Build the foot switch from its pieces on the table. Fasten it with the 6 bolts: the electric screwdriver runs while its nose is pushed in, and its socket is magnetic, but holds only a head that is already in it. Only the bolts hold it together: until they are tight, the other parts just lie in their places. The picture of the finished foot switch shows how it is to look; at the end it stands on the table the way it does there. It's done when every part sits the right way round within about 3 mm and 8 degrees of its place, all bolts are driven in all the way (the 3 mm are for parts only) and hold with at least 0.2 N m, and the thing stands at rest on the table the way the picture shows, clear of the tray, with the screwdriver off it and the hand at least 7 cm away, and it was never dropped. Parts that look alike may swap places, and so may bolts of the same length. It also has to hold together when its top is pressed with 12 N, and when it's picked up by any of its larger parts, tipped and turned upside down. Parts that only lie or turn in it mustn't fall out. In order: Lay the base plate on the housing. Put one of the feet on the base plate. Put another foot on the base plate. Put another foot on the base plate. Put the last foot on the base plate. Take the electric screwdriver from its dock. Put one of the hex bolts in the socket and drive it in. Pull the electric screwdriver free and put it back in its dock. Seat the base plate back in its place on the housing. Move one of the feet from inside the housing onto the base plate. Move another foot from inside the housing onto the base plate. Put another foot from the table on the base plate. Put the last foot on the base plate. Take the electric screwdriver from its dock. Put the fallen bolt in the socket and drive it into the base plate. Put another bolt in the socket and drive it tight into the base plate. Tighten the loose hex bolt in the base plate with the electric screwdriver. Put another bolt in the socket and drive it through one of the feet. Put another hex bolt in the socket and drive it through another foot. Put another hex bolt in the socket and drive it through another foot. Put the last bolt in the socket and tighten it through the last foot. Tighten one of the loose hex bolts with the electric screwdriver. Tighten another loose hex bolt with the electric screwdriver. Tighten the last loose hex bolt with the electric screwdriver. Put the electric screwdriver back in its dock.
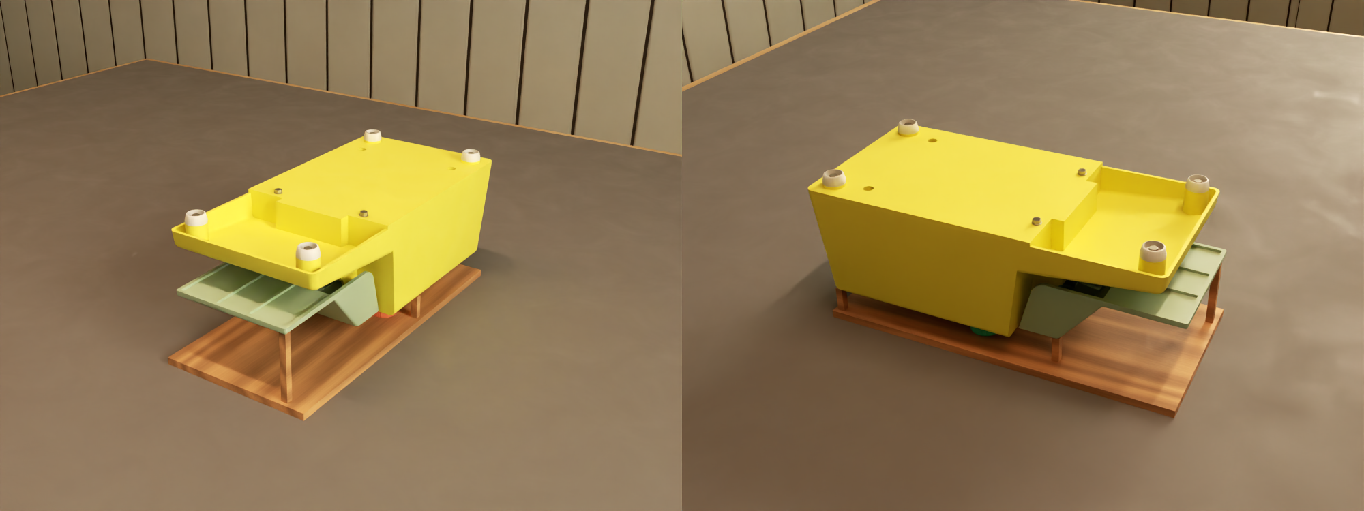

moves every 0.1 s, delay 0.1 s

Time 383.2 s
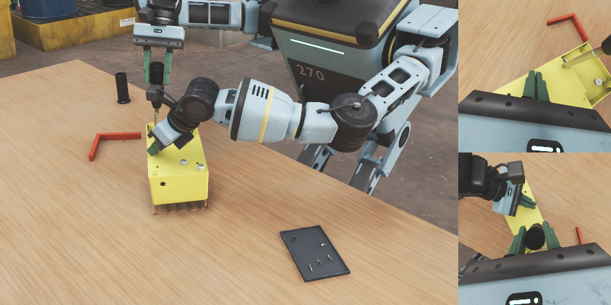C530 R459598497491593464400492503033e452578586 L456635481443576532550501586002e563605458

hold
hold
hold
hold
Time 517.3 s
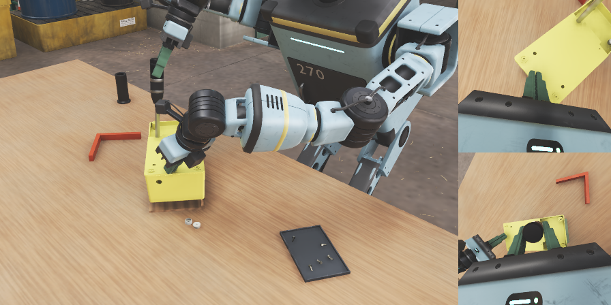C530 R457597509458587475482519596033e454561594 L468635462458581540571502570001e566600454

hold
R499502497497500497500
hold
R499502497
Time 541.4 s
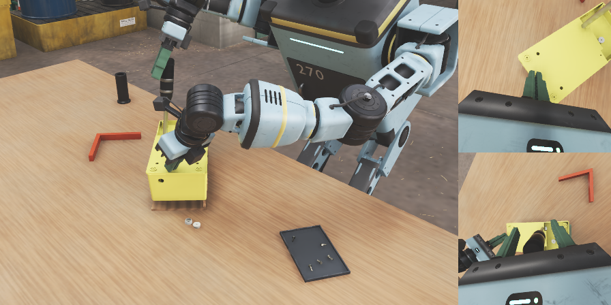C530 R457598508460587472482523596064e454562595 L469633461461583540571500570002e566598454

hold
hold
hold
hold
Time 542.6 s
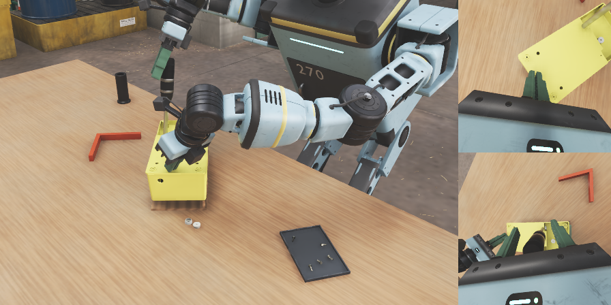C530 R457598508460587472482523596064e454562595 L469633461461583540571500570002e566598454

hold
hold
hold
hold
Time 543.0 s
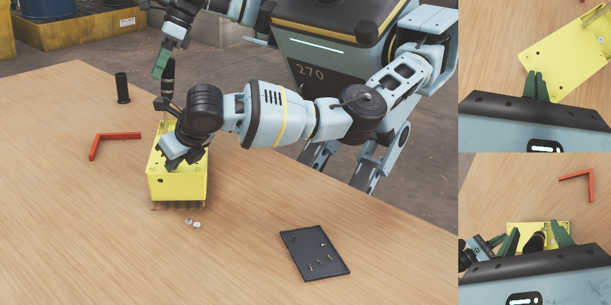C530 R457598508460587472482523596064e454562595 L469633461461583540571500570002e566598454

hold
hold
hold
hold
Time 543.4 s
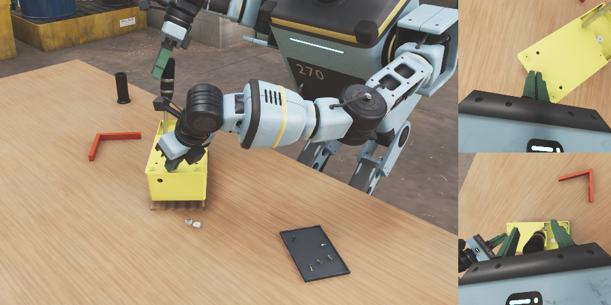C530 R457598508460587472482523596064e454562595 L469633461461583540571500570002e566598454

hold
hold
hold
hold
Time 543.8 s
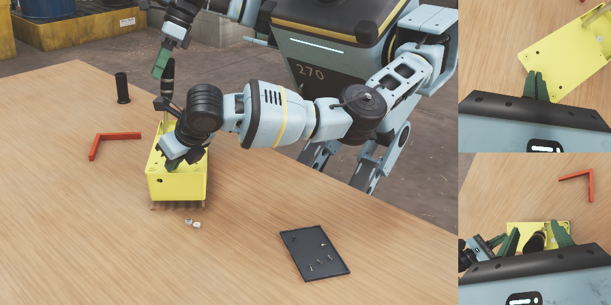C530 R457598508460587472482523596064e454562595 L469633461461583540571500570002e566598454

hold
hold
hold
hold
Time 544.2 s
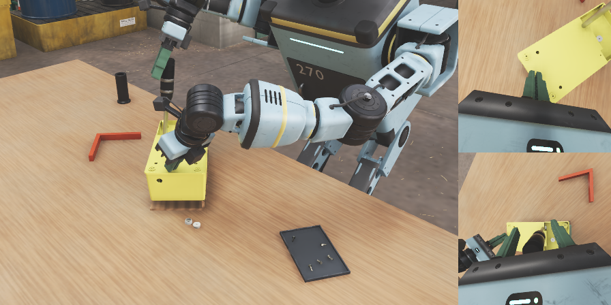C530 R457598508460587472482523596064e454562595 L469633461461583540571500570002e566598454

hold
hold
hold
hold
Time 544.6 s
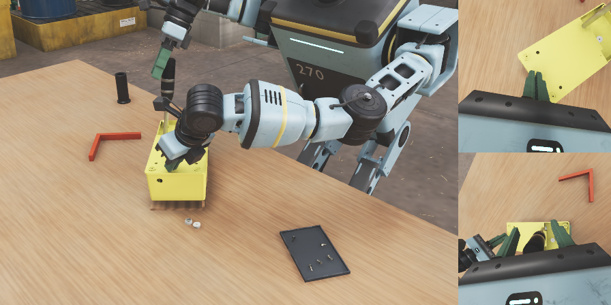C530 R457598508460587472482523596064e454562595 L469633461461583540571500570002e566598454

hold
hold
hold
hold
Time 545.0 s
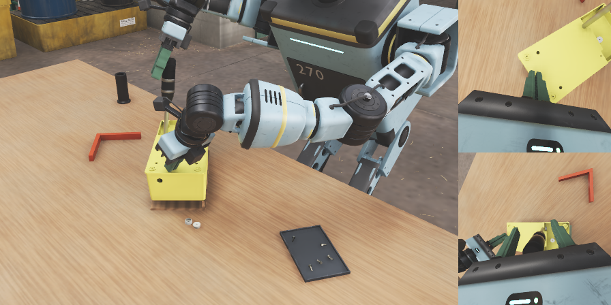C530 R457598508460587472482523596064e454562595 L469633461461583540571500570002e566598454

hold
hold
hold
L500500504
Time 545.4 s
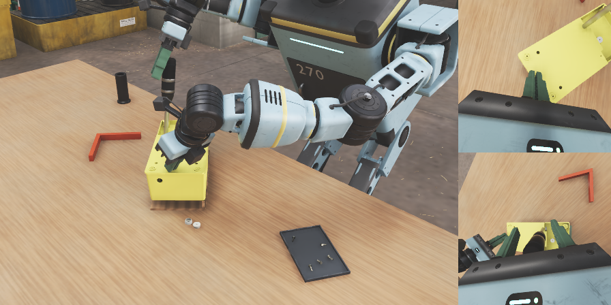C530 R457598508460587472482523596064e454562595 L469633461461583540571500570002e566598454

L499501510
L499502515
L499503517
L500504514
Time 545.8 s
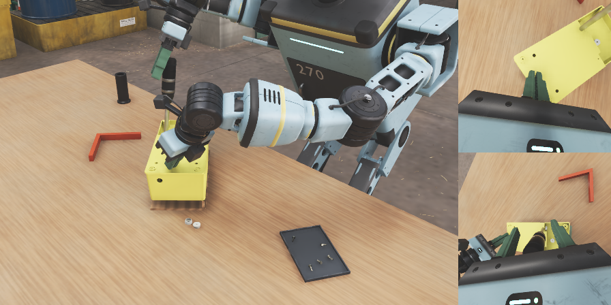C530 R457598508460587472482523596064e454562595 L469634465461583540571500570002e566599454

L500504507
L500503502
L500503500
L500504500
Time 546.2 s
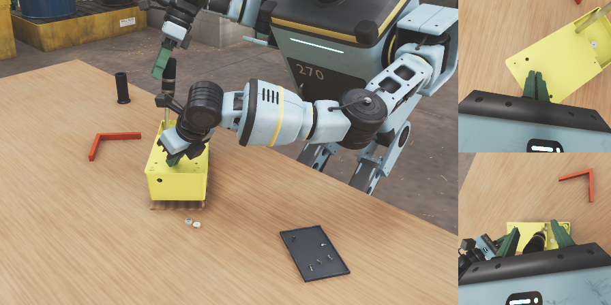C530 R457598508460587472482523596064e454562595 L469635469461583540571500570002e566600454

L500506500
L500507500
L500508500
L500509500
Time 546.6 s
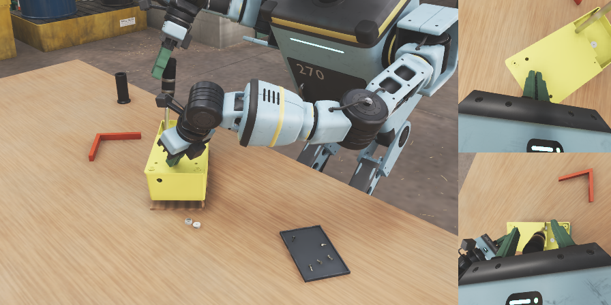C530 R457597508460587472482523596064e454562595 L469635469461583540571500570002e567601454

hold
hold
hold
hold
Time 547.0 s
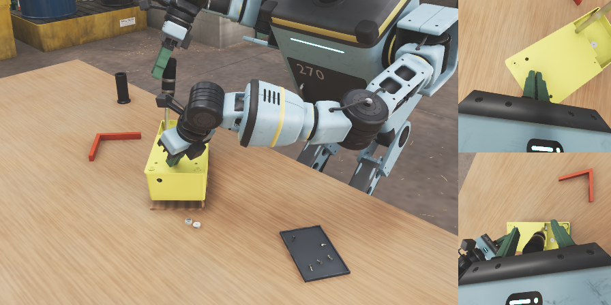C530 R457598508460587472482523596064e454562595 L469635469460583540571500570002e567601454

hold
hold
hold
hold
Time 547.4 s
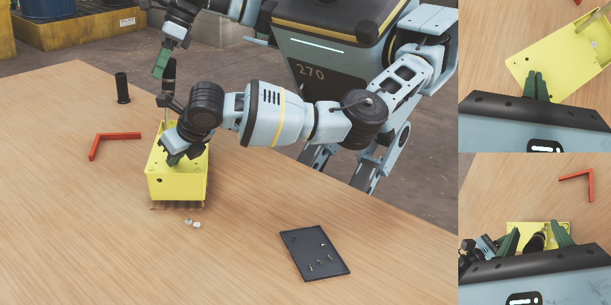C530 R457598508460587472482523596064e454562595 L469635469460583540571500570002e567601454

hold
hold
hold
hold
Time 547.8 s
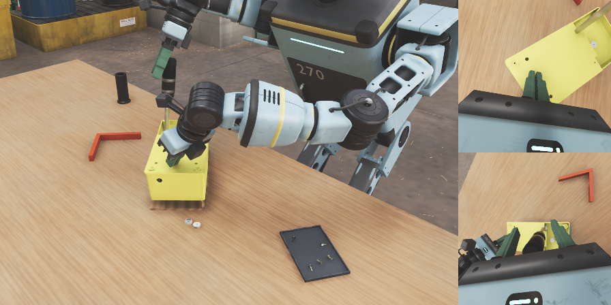C530 R457597508460587472482523596064e454562595 L469635469460583540571500570002e567601454

hold
hold
hold
hold
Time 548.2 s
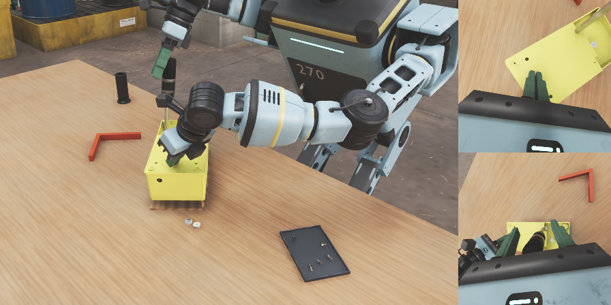C530 R457597508460587472482523596064e454562595 L469635469460583540571500570002e567601454

hold
hold
hold
hold
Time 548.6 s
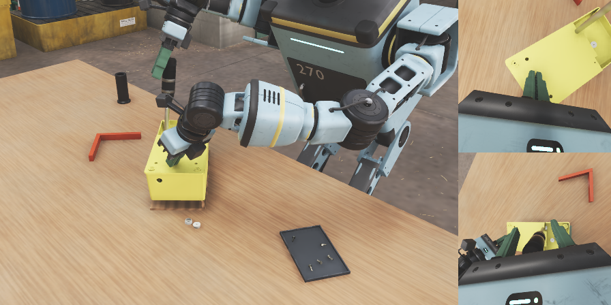C530 R457597508460587472482523596064e454562595 L469635469460583540571500570002e567601454

hold
hold
hold
hold
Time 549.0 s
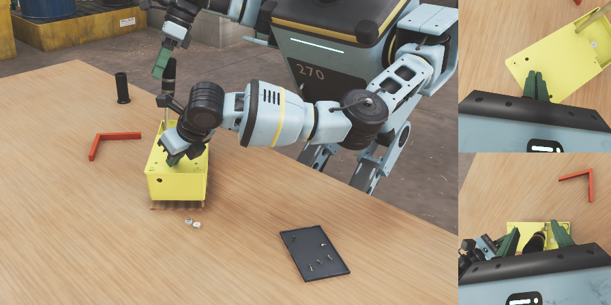C530 R457597508460587472482523596064e454562595 L469635469460583540571500570002e567601454

hold
hold
hold
hold
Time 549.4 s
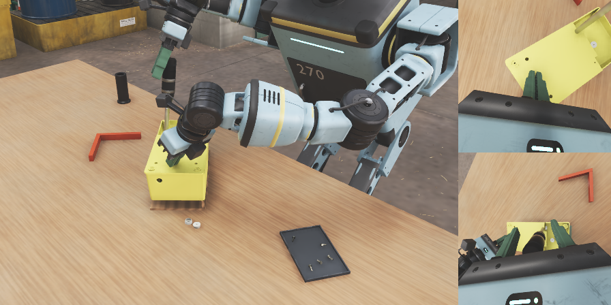C530 R457597508460587472482523596064e454562595 L469635469460583540571500570002e567601454

hold
hold
hold
hold
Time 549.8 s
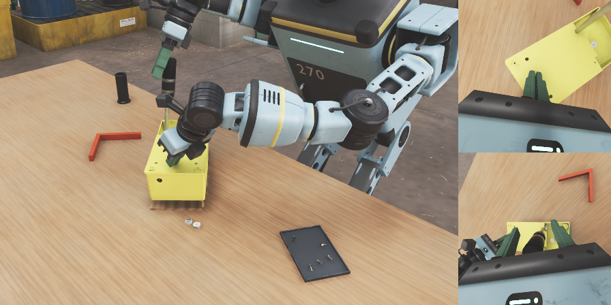C530 R457597508460587472482523596064e454562595 L469635469460583540571500570002e567601454

hold
hold
hold
hold
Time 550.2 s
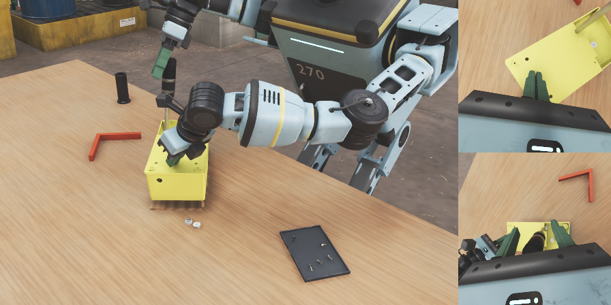C530 R457597508460587472482523596064e454562595 L469635469460583540571500570002e567601454

hold
hold
hold
hold
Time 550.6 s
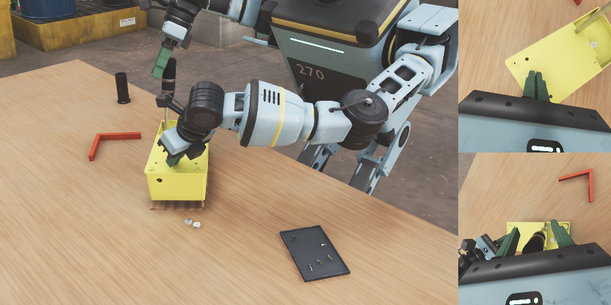C530 R457597508460587472482523596064e454562595 L469635469460583540571500570002e567601454

hold
hold
hold
hold
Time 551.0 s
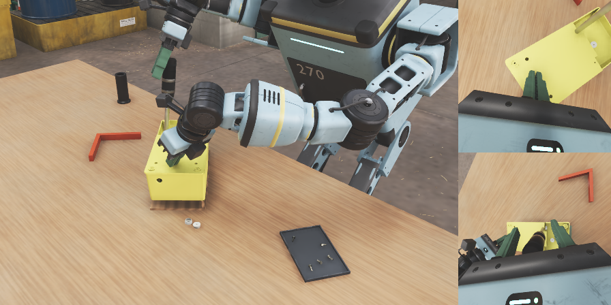C530 R457597508460587472482523596064e454562595 L469635469460583540571500570002e567601454

hold
hold
hold
hold
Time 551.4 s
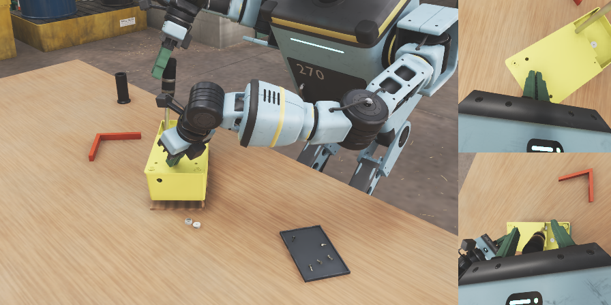C530 R457597508460587472482523596064e454562595 L469635469460583540571500570002e567601454

hold
hold
hold
hold
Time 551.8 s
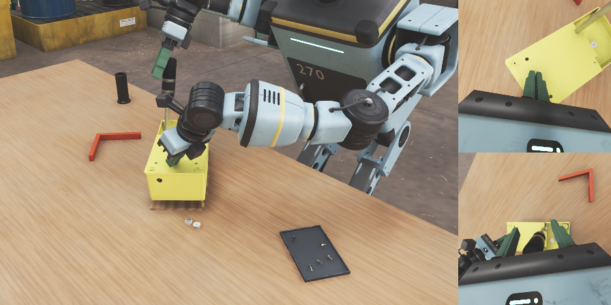C530 R457597508460587472482523596064e454562595 L469635469460583540571500570002e567601454

hold
hold
hold
hold
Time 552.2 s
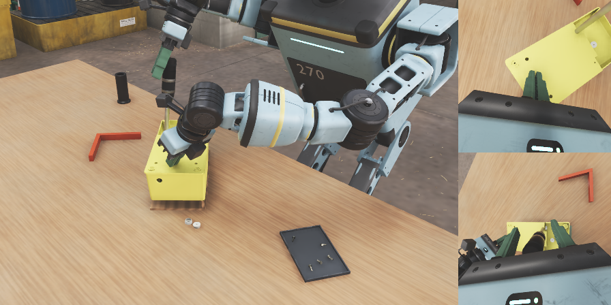C530 R457597508460587472482523596064e454562595 L469635469460583540571500570002e567601454

hold
hold
hold
hold
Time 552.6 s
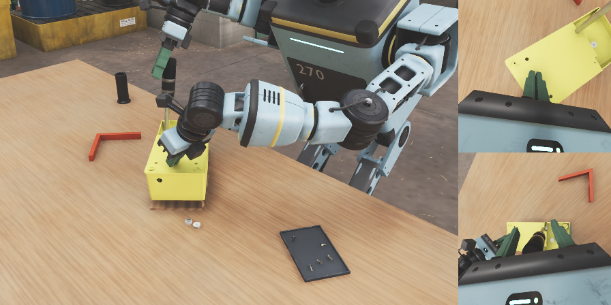C530 R457597508460587472482523596064e454562595 L469635469460583540571500570002e567601454

hold
hold
hold
hold
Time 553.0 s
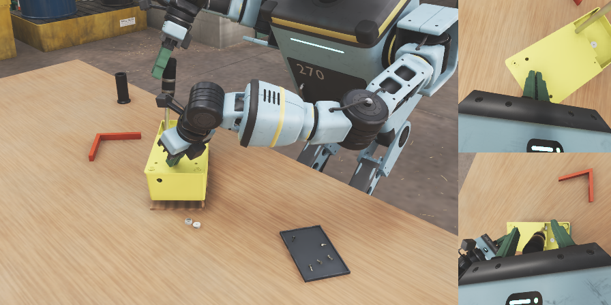C530 R457597508460587472482523596064e454562595 L469635469460583540571500570002e567601454

hold
hold
hold
hold
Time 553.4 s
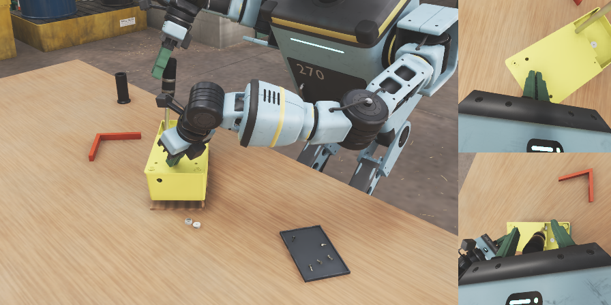C530 R457597508460587472482523596064e454562595 L469635469460583540571500570002e567601454

hold
hold
hold
hold
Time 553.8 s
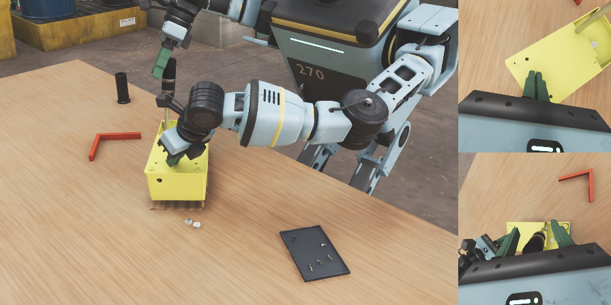C530 R457597508460587472482523596064e454562595 L469635469460583540571500570002e567601454

hold
hold
hold
hold
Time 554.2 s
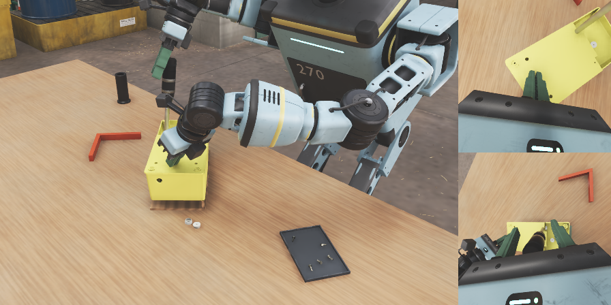C530 R457597508460587472482523596064e454562595 L469635469460583540571500570002e567601454

hold
hold
hold
hold
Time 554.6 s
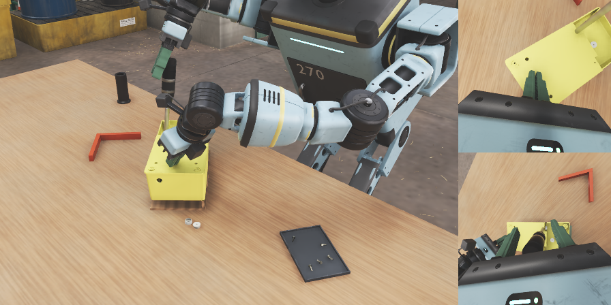C530 R457597508460587472482523596064e454562595 L469635469460583540571500570002e567601454

hold
hold
hold
hold
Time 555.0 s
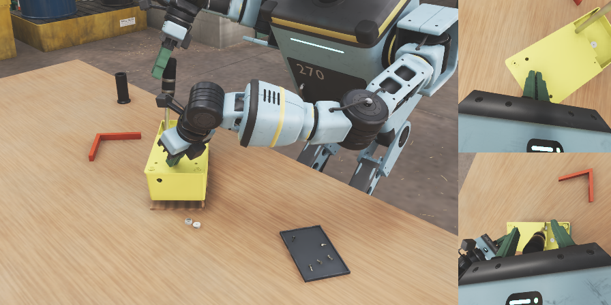C530 R457597508460587472482523596064e454562595 L469635469460583540571500570002e567601454

hold
hold
hold
R499500499
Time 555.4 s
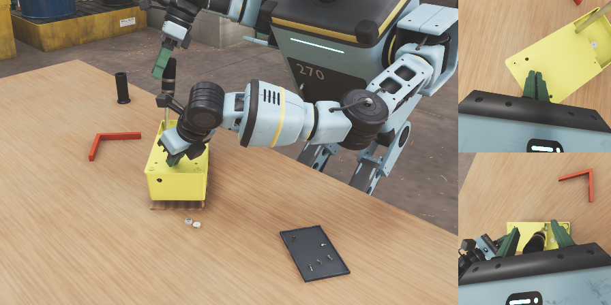C530 R457597508460587472482523596064e454562595 L469635469460583540571500570002e567601454

R500498500
R501494501
R504489503
R506484505
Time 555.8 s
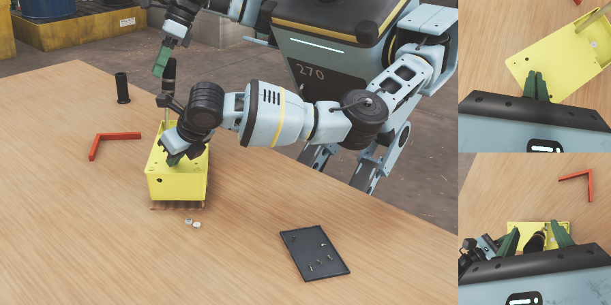C530 R458596508460587472482523596064e454561595 L469635469460583540571500570002e567601454

R508479507501499500500
R511477510501497500500
R516479515502493500500
R520485520503489501500
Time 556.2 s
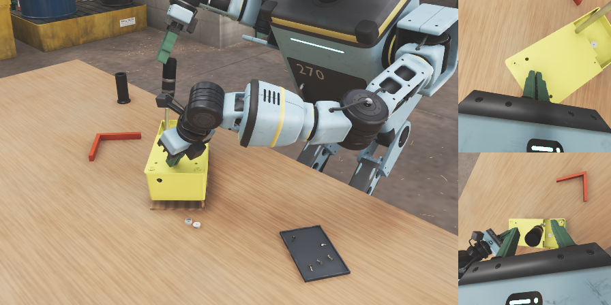C530 R462588511460587472480522595064e455557597 L469635469460583540571500570002e567601454

R523497523504483501500e500497520
R523510524505479501479
R519525521505476502500
R513537515505475502460
